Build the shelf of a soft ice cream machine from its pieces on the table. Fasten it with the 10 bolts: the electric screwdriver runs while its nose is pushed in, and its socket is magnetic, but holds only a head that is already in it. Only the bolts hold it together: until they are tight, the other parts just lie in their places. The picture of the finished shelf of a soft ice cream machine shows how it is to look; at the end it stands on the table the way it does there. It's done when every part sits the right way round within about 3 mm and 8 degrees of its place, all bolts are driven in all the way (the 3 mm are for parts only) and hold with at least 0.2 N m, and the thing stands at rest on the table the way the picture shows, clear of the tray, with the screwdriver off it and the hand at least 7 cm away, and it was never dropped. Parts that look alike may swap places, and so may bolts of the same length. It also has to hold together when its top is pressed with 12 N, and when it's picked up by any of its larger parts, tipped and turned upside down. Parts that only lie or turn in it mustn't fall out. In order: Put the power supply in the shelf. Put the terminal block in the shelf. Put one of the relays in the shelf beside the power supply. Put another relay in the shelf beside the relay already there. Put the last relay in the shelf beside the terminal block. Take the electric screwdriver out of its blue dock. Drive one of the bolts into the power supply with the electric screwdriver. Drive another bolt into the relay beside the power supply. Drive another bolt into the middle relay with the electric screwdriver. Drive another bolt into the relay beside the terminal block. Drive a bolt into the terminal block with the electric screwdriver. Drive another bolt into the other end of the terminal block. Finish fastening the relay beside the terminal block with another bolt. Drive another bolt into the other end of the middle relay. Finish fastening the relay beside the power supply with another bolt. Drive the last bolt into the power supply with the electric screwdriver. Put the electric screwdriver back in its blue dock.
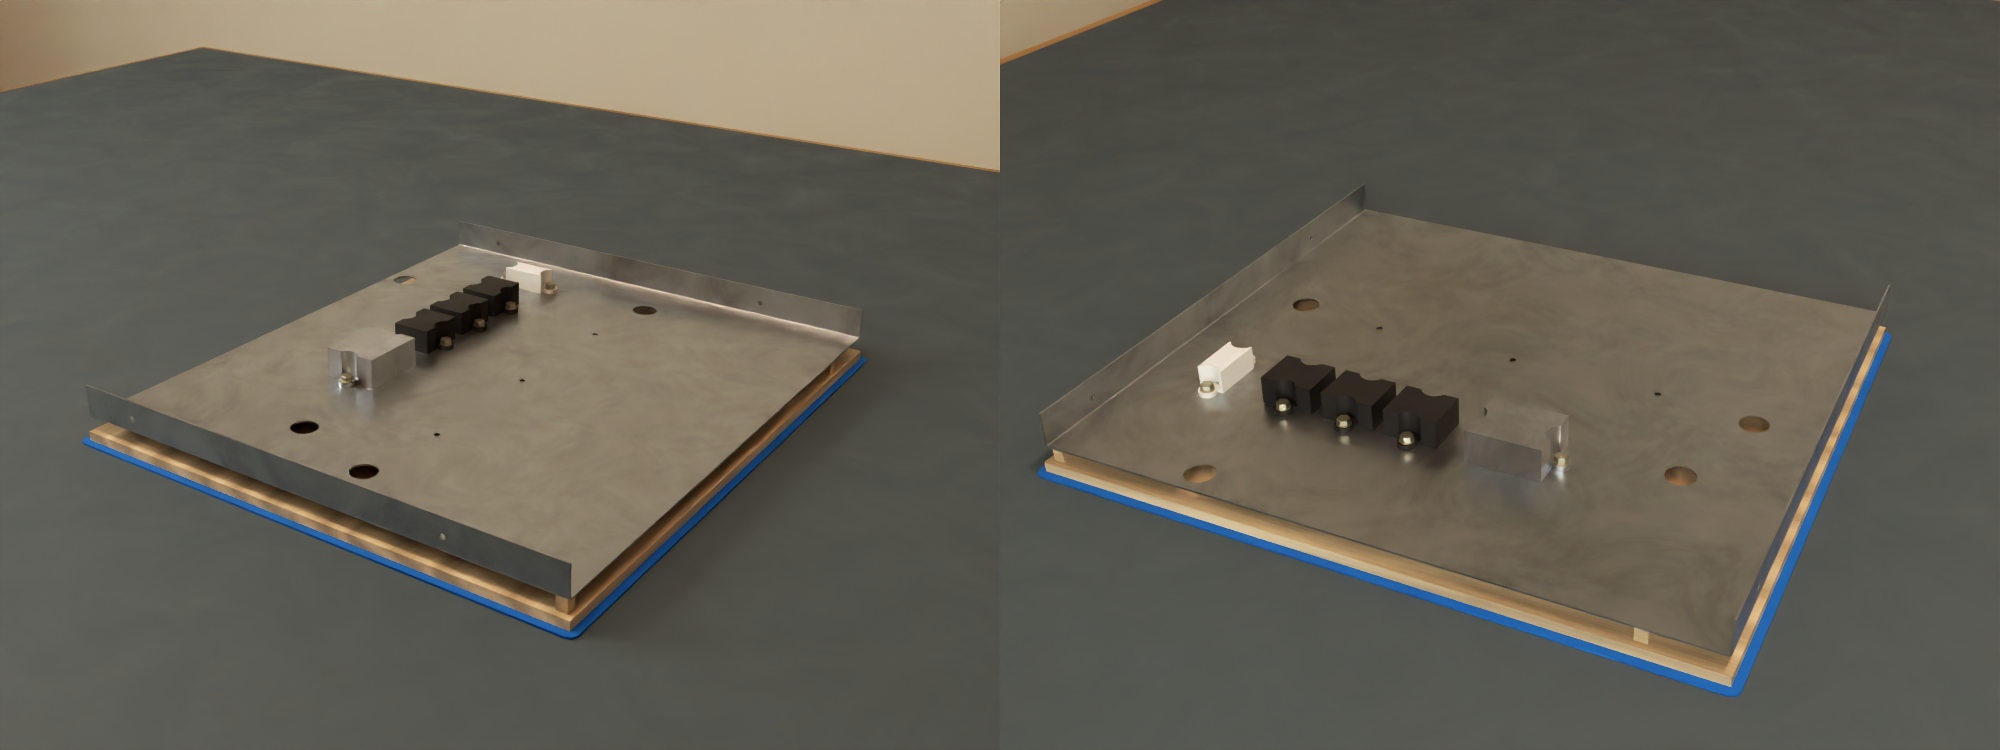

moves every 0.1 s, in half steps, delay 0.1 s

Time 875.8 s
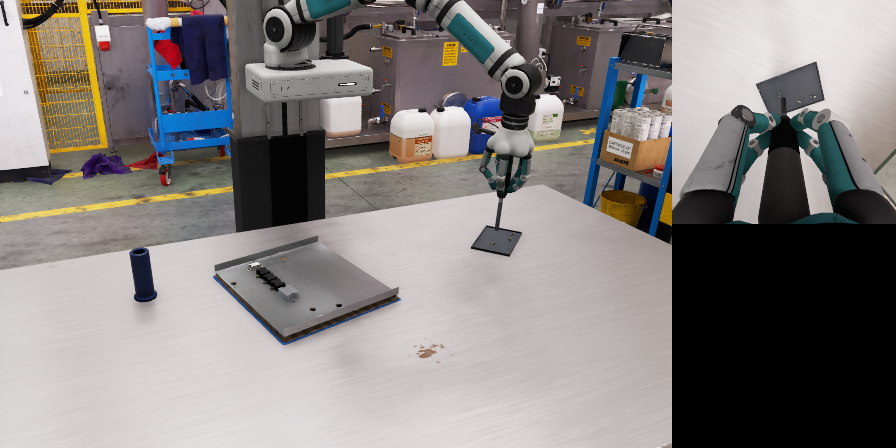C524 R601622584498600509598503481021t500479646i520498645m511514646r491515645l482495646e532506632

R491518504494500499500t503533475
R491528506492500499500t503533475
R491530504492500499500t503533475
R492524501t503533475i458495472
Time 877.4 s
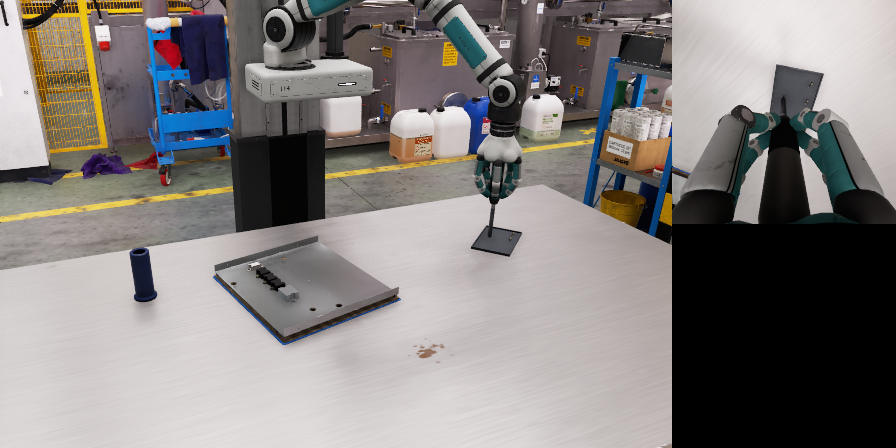C524 R600630596501600503523502403021t500479646i520498645m511514646r491515645l482495646e534502638

R525500518500598500500t503533475
R527500517500596500500t503533475m474467463
R529500515500596498500t503533475i458495472
R531500513500590498500t503533475
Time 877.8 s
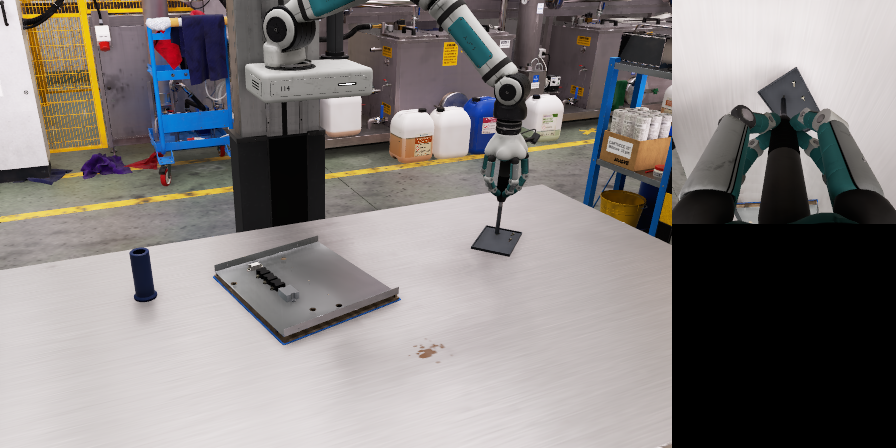C524 R606630600503600501453502412021t500479646i520498645m511514646r491515645l482495646e536503640

R535500512502580498500t503533475i459495473
R534502510502554498500t503533475
R532502509500524500500t503533475
R525500506t503533475
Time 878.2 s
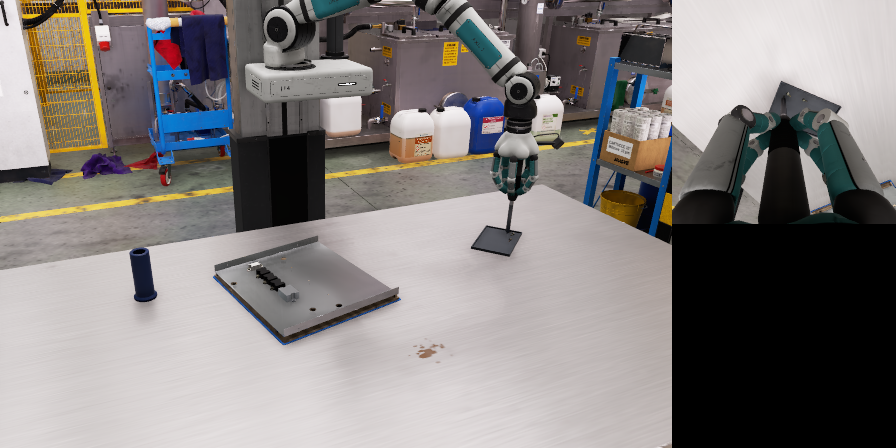C524 R614630602503600499412502453021t500479646i520498645m511514646r491515645l482495646e540509642

R519500503t503533475
R510500500t503533475
R504498499t503533475
R498494502500498498500t503533475
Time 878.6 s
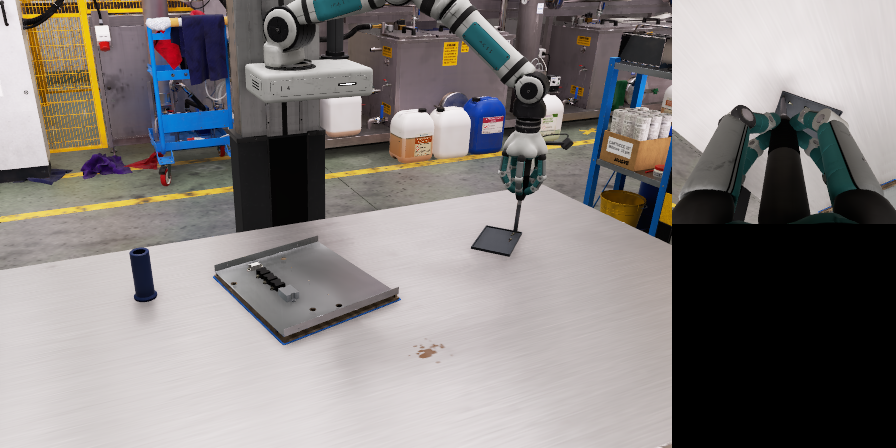C524 R618630602502600499412502453021t500479646i520498645m511514646r491515645l482495646e541511643

R495488507497494496500t503533475
R486484515488484490500t503533475
R472484523477470484500t503533475
R459488530471460477500t503533475
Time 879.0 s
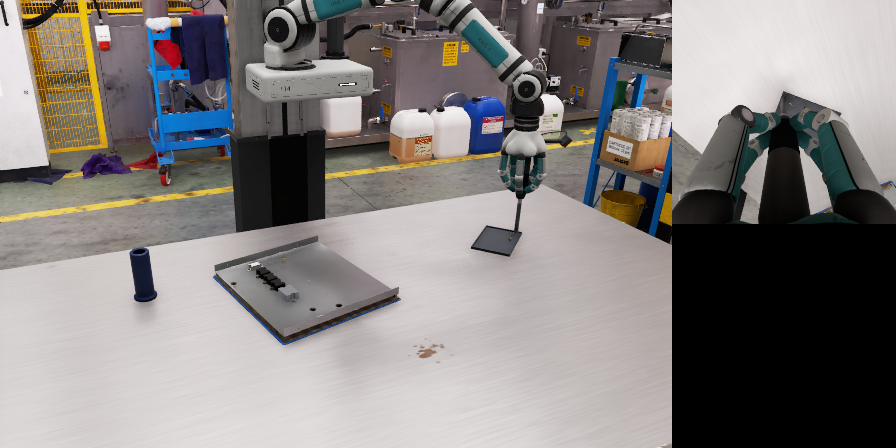C524 R617629604507600494416503446021t500479646i520497645m511514646r491515645l482495646e538502646

R454496526471456473500t503533475
R449504519476466468500t503533475
R443512512485482462500t503533475l541516457
R440516507491490459500t503533475i458496472
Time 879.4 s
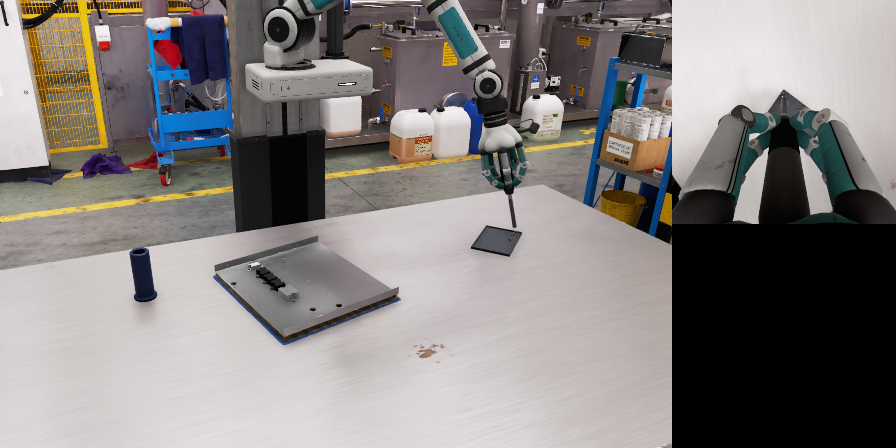C524 R607629609532593480434506425021t500479646i520497645m511514646r491515645l482495646e531489649

R442518506492492457500t503533475
R446522505490486457500t503533475
R451524500487480460500t504533475r523469465
R453528498487478460500t504533475
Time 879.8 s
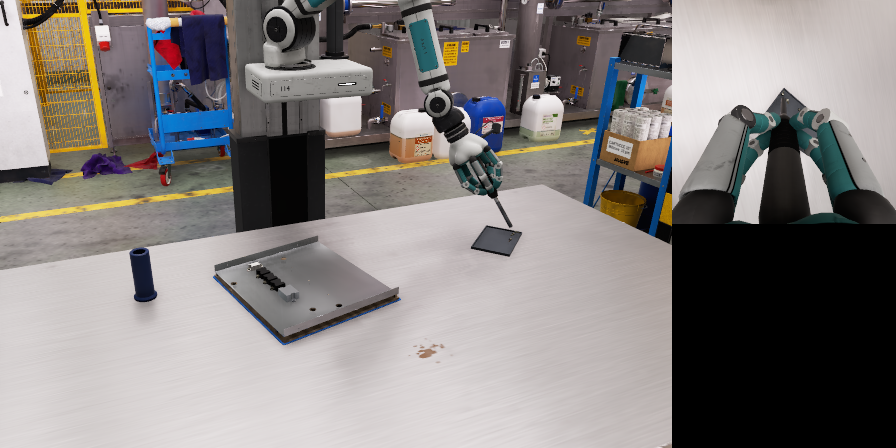C524 R597633610560577478445520419021t500479646i520497645m511514646r491515645l482495646e528491641

R455532496489478459500t504533475
R456538494491482459500t504533475
R460542493492486457500t504533475
R469540495495490460500t504533475i458497471
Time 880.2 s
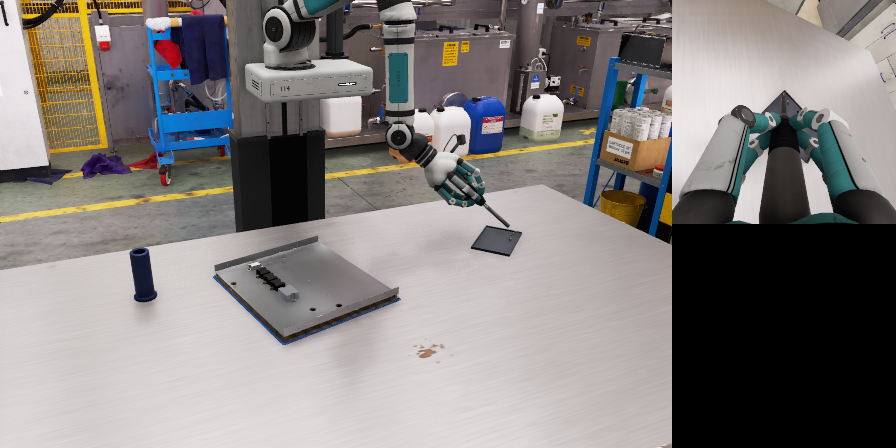C524 R589639609580557482462525411021t500479646i520497645m511514646r491515645l482495646e528503629

R477534496496492468500t504533475l541515457
R485522497497496480500t504533475
Rt504533475
R498498500500500498500t504533475
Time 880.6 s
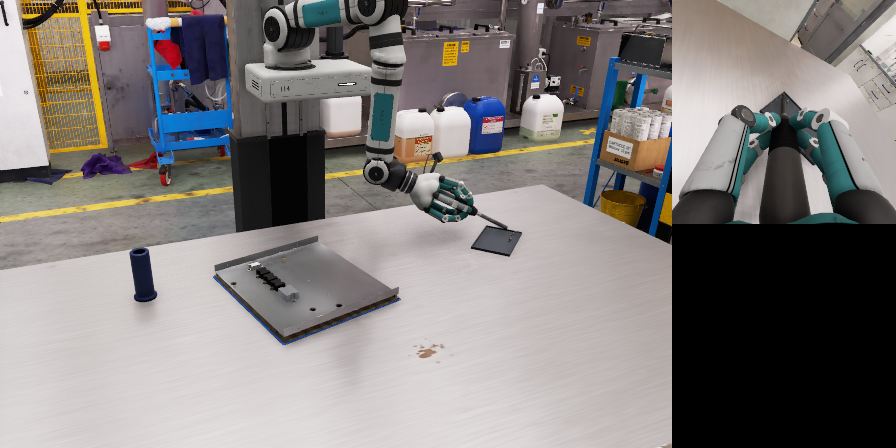C524 R584647608592536485474529408021t500479646i520497645m511514646r491515645l482495646e526522618

Rt504533475
Rt504533475
Rt504533475
Rt504533475
Rt504533475
Rt504533475
Rt504533475
Rt504533475
Rt504533475
Rt504533475
Rt504533475m475468463r523469466
Rt504533475
Rt504533475
Rt504533475
Rt504533475
Rt504533475
Rt504533475l541514457
Rt504533475
Rt504533475
Rt504533475
